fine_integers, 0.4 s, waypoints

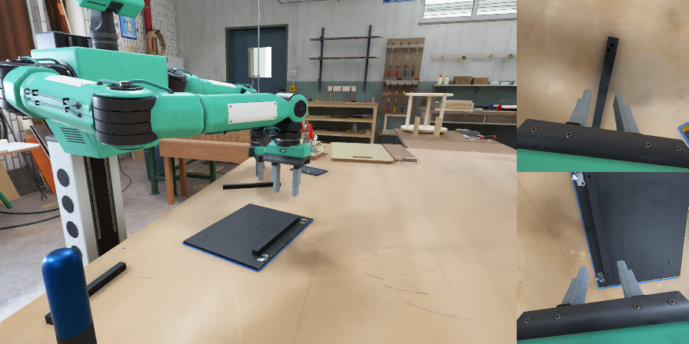R 641 24 127, 0 0 -100, -100 10 0, 44. L 407 346 48, 0 0 -100, 60 -80 0, 34. Base. Camera 913 -687 391, -43 86 -28, 90 44 0
64086,2355,12722,21113,-23235,75,4361,40725,34598,4807,-29808,-9908,-2,3374,0,0,0

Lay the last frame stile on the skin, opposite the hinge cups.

64093,2360,12713,21116,-23238,77,4402,39808,33924,2118,-29817,-9919,-9,3374,-2,2,2
